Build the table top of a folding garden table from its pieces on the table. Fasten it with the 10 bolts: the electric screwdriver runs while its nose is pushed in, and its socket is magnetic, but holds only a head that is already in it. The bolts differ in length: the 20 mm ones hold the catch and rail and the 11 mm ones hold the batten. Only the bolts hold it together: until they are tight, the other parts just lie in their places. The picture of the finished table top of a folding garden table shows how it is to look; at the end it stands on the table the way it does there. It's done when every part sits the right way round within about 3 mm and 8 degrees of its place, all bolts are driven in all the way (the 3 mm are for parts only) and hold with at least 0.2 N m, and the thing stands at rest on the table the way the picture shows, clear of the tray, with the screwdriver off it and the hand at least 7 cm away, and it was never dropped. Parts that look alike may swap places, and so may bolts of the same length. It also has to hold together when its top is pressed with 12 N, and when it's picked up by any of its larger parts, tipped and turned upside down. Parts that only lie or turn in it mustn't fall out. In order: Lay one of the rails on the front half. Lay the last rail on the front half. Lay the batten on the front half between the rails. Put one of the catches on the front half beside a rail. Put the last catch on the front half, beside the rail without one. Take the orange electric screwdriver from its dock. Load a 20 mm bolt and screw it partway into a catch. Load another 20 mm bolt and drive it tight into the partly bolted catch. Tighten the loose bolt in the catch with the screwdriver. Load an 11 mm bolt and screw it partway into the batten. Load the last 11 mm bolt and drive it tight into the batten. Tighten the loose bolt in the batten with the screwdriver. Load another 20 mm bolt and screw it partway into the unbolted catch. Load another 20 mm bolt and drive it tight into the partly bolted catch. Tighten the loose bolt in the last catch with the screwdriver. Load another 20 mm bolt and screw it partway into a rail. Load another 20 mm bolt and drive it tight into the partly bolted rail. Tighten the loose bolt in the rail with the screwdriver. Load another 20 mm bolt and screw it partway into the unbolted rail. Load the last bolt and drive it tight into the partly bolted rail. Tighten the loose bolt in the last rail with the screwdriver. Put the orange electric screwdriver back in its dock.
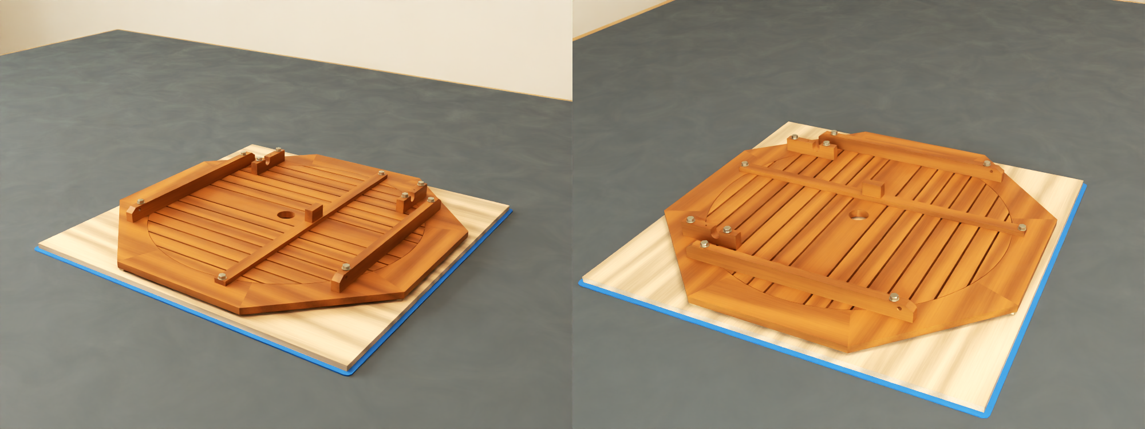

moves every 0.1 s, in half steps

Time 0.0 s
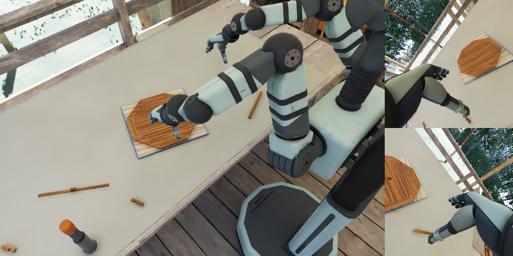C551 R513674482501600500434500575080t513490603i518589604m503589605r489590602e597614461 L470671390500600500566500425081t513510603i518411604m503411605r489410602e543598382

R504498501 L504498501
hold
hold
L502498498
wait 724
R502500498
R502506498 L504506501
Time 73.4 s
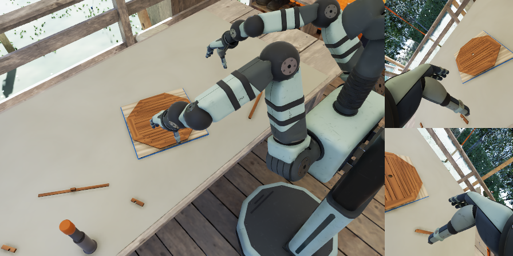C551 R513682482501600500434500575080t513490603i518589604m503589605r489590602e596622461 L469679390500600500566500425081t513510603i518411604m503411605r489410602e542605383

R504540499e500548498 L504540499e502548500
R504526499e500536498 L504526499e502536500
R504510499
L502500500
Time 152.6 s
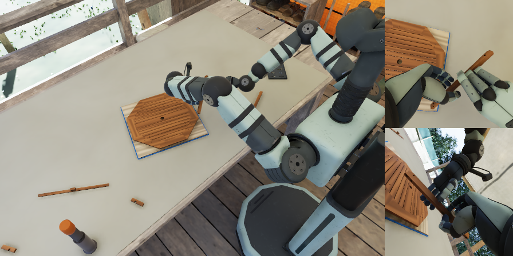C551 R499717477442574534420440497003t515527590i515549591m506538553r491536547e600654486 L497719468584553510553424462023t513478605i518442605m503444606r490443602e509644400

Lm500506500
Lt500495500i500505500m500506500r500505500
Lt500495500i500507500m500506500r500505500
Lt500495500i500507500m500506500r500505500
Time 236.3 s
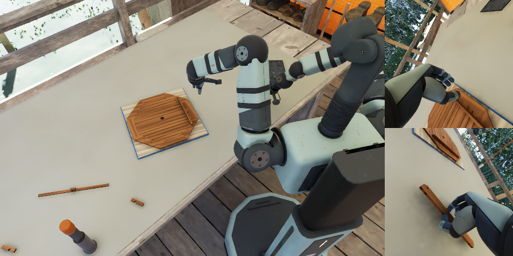C551 R561744478500600500410500543003t515527591i516548592m506538553r492536547e640654460 L496710472501600500502500400022t512478604i518444605m504444605r489443602e532619412

hold
hold
hold
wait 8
R502494498 L504496501t500501500i500499500m500499500r500499500
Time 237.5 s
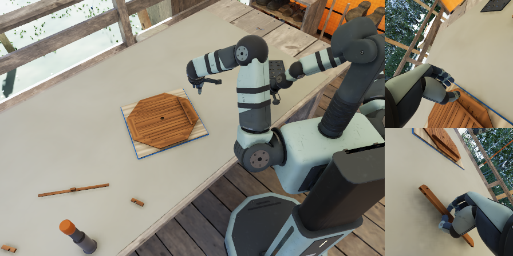C551 R561744478500600500410500543003t515527591i516548592m506538553r492536547e640654460 L496710472501600500502500400022t512478604i518444605m504444605r489443602e532619412

R502484498 L507492505
R500468500 L519486512500498500500
R496450503 L532478520
R486432512 L543468530500496500500
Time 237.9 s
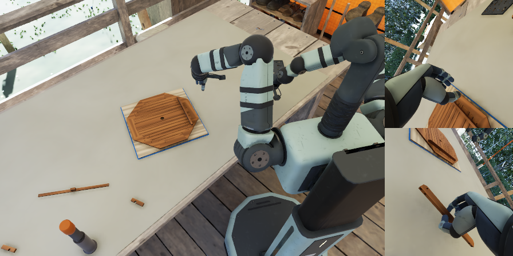C551 R560736479500600500410500543003t515527591i516548592m506538553r492536547e641650459 L500707476501600500503500400024t512479604i518443605m504443605r489442602e536619411

R477420525502500500500 L551460539498496498500
R470420532508502501500 L557458544497494494500
R468428532518506504500 L558456548493492489500
R473438525525508507500e488480486 L556456548490492485500
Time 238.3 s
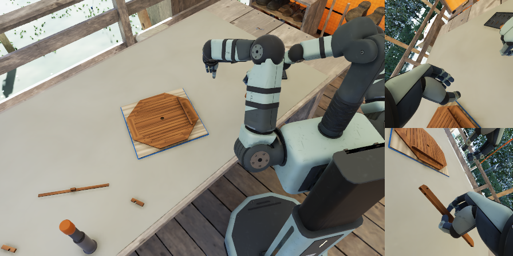C551 R553719486498600509411494546003t515527591i516548592m506538553r492536547e638641454 L513698486507600496508495400024t512479604i518443605m504443605r489442602e543618410

R478450517531508510500 L555458543488492480500
R482460512533510510500 L552464537487490476500
R487468508535510511500 L544468534485490472500
R489472507535510513500 L537472529483490472500
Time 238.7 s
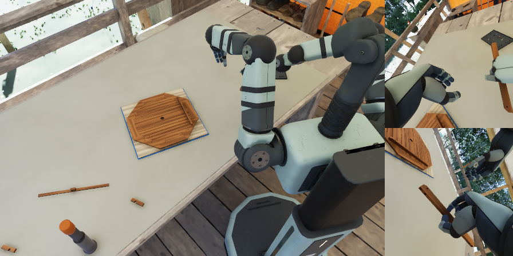C551 R550712490492595530415478548003t515527591i516548592m506538553r492536547e636637451 L523691493523597487513484402024t512479604i518443605m504443605r489442602e537620412

R489474507533510512500 L531476524483490472500
R489474507533510510500 L527480522485490474500
R491476505535510511500 L525480521485490474500
R491478507535510511500 L526480519483490472500
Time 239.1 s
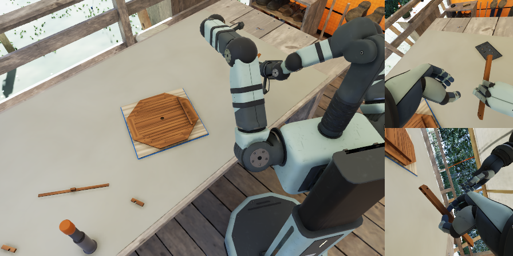C551 R547706492487582556422457545003t515527591i516548592m506538553r492536547e631635449 L530686499545586477515467407024t512479604i518443605m504443605r489442602e526624417

R491478507533510510500 L524482517483492472500
R489478505533510510500 L522484517485492472500
R491480505535510511500 L524482517485490472500
R491482505533510510500 L526484515485490474500
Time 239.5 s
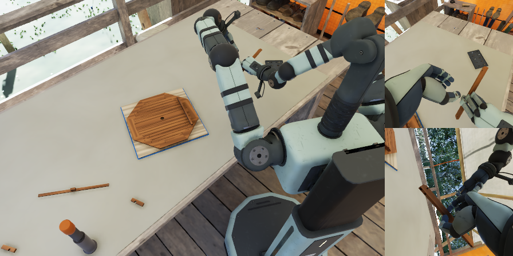C551 R545701495487566574428442539003t515527591i516548592m506538553r492536547e622636448 L535682502562574472513455412024t512479604i518443605m504443605r489442602e515632421

R493482505529510510500 L530492514485492476500
R496486503523508509500e474534515 L533500508489492478500
R498492502515504506500 L534508500492494485500
R500494500510502503500 L533514492
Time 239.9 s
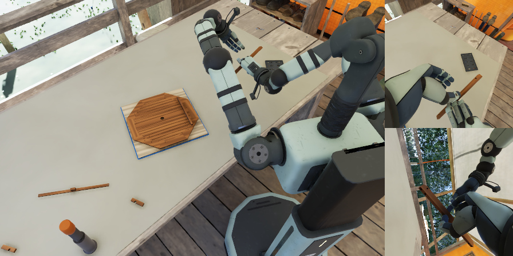C551 R543698496487551585434432531003t515527591i516548592m506538553r492536547e616642450 L542682505574560469510445417024t512479604i518443605m504443605r489442602e511637425

L532518488498500498500
L526516487
L519514490
L513510494
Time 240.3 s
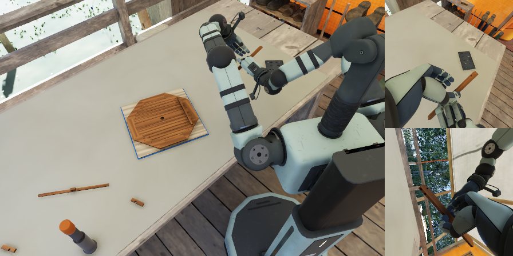C551 R543698496487550585434431531003t515527591i516548592m506538553r492536547e615643450 L547685503574559469510444418024t512479604i518443605m504443605r489442602e513635424

L506504497
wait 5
Rt501507497
hold
hold
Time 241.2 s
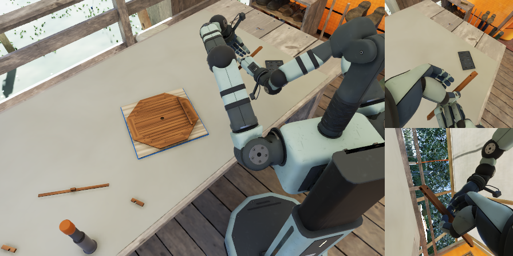C551 R543698496487550585434431531003t515527591i516548592m506538553r492536547e615643450 L547686503574559469510444418024t512479604i518443605m504443605r489442602e514635424

hold
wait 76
Ri501494497
hold
hold
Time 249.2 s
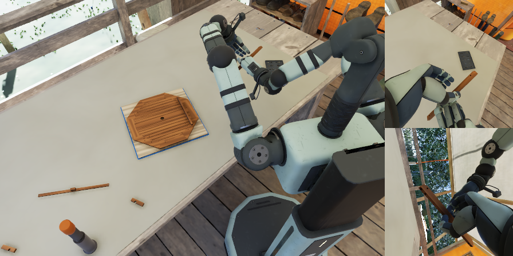C551 R543698496487550585434431531003t515527591i516548592m506538553r492536547e615643450 L547686503574559469510444418024t512479604i518443605m504443605r489442602e514635424

hold
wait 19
L504500497
L508504497499498504500
L515506496501498508500
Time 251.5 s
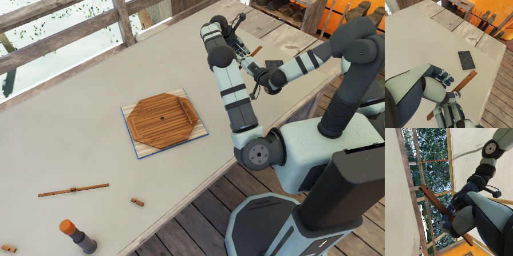C551 R543698496487550585434431531003t515527591i516548592m506538553r492536547e615643450 L547686503574560469511444418024t512479604i518443605m504443605r489442602e514634424

L519508496501498510500
L519512494501500508500
L517514492499500506500
L513512492
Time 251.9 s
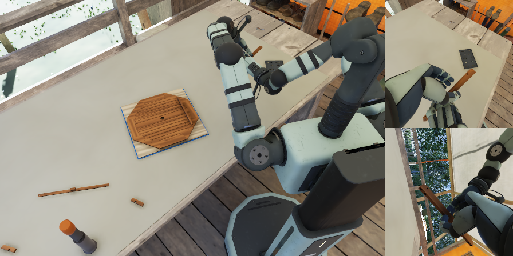C551 R543698496487550585434431531003t515527591i516548592m506538553r492536547e615643450 L551689502570564470515445418024t512479604i518443605m504443605r489442602e519632424

L513508494
L509504495
hold
hold
hold
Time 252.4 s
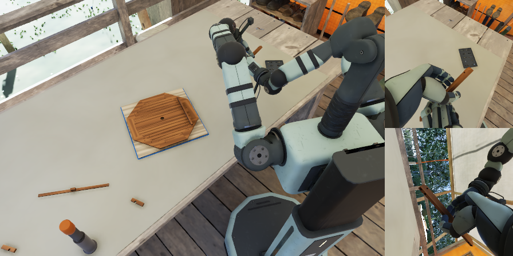C551 R543698496487550585434431531003t515527591i516548592m506538553r492536547e615643450 L552690501570564470515445418024t512479604i518443605m504443605r489442602e520631424

Rt502507497
hold
hold
hold
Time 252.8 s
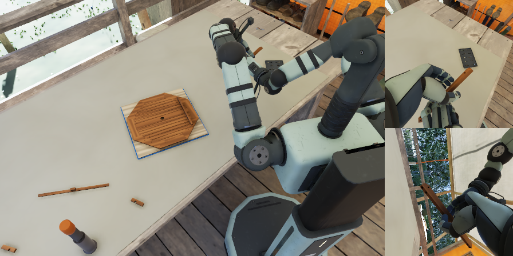C551 R543698496487550585434431531003t516527591i516548592m506538553r492536547e615643450 L552690501570564470515445418024t512479604i518443605m504443605r489442602e520631424

hold
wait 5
Rt500506497
hold
hold
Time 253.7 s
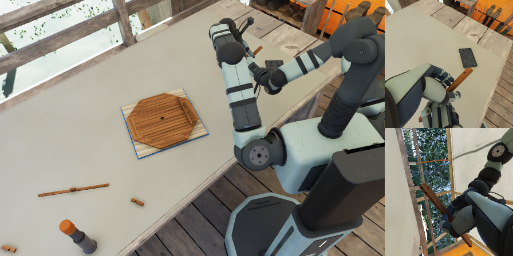C551 R543698496487550585434431531003t516527591i516548592m506538553r492536547e615643450 L552690501570564470515445418024t512479604i518443605m504443605r489442602e520632424

hold
hold
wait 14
Ri500494496
hold
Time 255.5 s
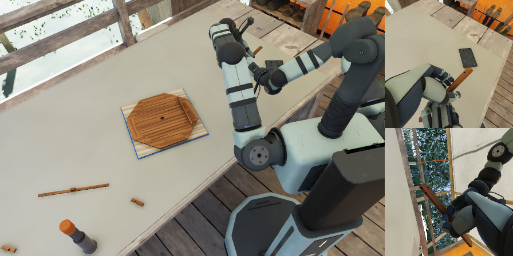C551 R543698496487550585434431531003t516527591i516548592m506538553r492536547e615643450 L552690501570564470515445418024t512479604i518443605m504443605r489442602e520632424

hold
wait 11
Rt500507497
L502500498
Ri501494497 L502500500t500498500r500501500
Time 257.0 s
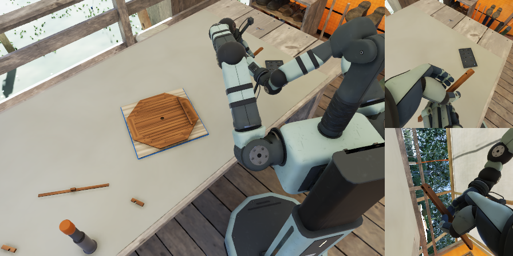C551 R543698496487550585434431531003t516527591i515548591m506538553r492536547e615643450 L552690501570564470515445418024t512479604i518443605m504443605r489442602e520632424

Lt500495500i500504500m500504500r500505500
Lt500494500
Lt500495500i500504500m500504500r500505500
Lt500495500i500504500m500504500r500506500
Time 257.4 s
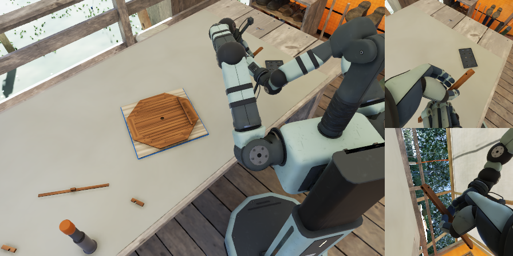C551 R543698497487550585434431531003t516527591i515548591m506538553r492536547e615643450 L552691502570564470515445418016t512475605i518446605m504446605r489447602e520632424

Lt500496500i500504500m500504500r500505500
Lt500496500i500504500m500504500r500506500
Lt500495500i500504500m500505500r500506500
Lt500495500i500504500r500506500
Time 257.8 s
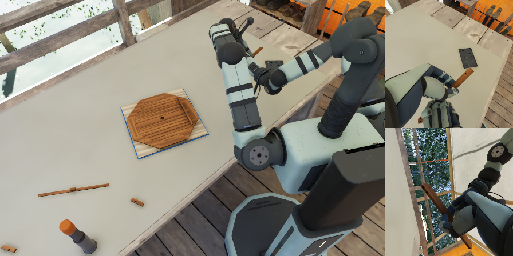C551 R543698496487551585434431531003t516527591i515548591m506538553r492536547e615643450 L552691502570564470515445418006t513470605i518451605m504451605r489453603e520632424

L502498498t500500499i500505500m500505500r500501499
Lt500500499m499500500
Lt501492498i499502499m500500499r501503499
Rt499506498 Lt501489497m500500499r501502499
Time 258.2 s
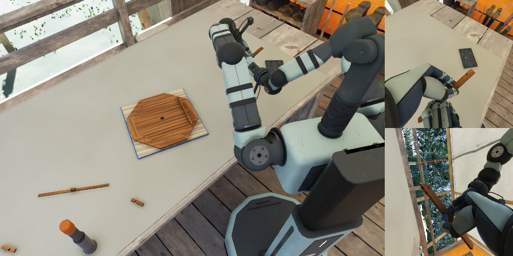C551 R543698496487551585434431531003t516527590i515548591m506538553r492536547e615643450 L552691502570564470515445418005t512471605i518454606m503453605r489454602e520632424

Lm500501499r500501500
Lt501492498i500503499r500502499
Rt500507497 Lm500502499
hold
hold
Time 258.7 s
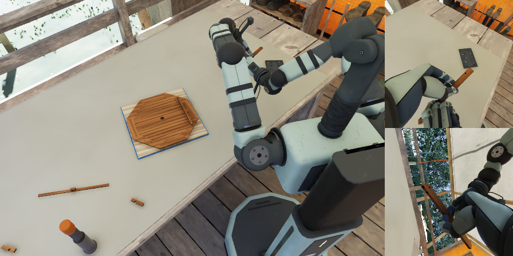C551 R543698496487551585434431531003t515527591i515548591m506538553r492536547e615643450 L552691502570564470515445418004t512469605i518452606m503452605r489453603e520632424

hold
hold
hold
hold
Lt500493498
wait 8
Li500504498
hold
hold
hold
Lr500502499
hold
hold
hold
hold
Lm500503499
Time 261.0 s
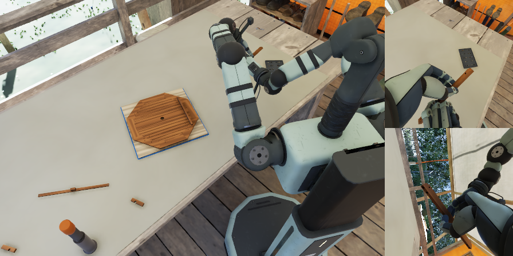C551 R543698496487550585434431531003t515527591i515548591m506538553r492536547e615643450 L552691502570564470515445418004t512469605i518453605m503452605r489454603e520632424

Lr501501500
hold
hold
Lr500502499
hold
hold
hold
hold
Lr500501500
hold
hold
Lr500502499
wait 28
Ri501495497
hold
Rt500505498i501496498
Rt500502499i500498499
Rt500499500i500500501 Lm501503498
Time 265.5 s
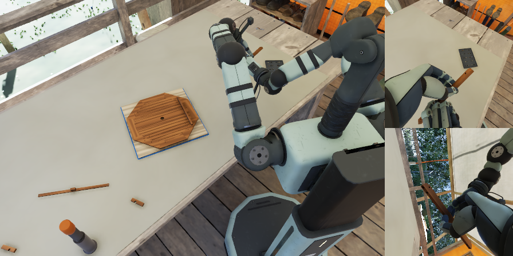C551 R543698496487550585434431531003t515527591i515548591m506538553r492536547e615643450 L552691502570564470515445418004t512469605i518453605m503453605r489453603e520632424

Ri500501500
Rt500499500
Rt500499500i500501500 Lm500503499
Rt500496500i500503499
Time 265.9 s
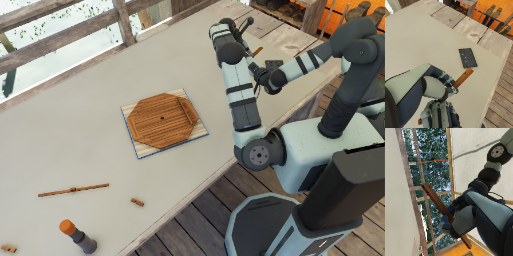C551 R543698496487550585434431531006t515525591i515549591m506538553r492536547e615643450 L552691502570564470515445418004t512469605i518453605m504453605r489454603e520632424

Rt499493500i498509500m500499503r500499502 Lr501501500
Rt499493500i499510500m500500505r500499504
Rt499497500m500500505r500499504
Rm500500505r500499505
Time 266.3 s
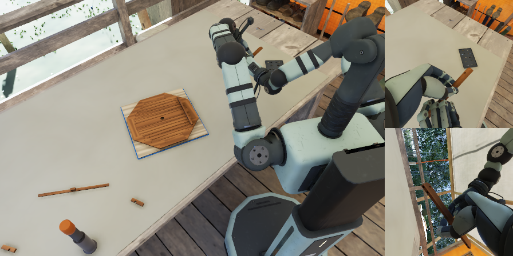C551 R543698497487550585434431531017t514518591i514559591m506537557r492535550e615643450 L552691502570564470515445418004t512469605i518452605m504453605r489454603e520632424

Rt500501500m500499504r500499504
R502498496m500500503r500499504
R503496490r500500502
R504490484
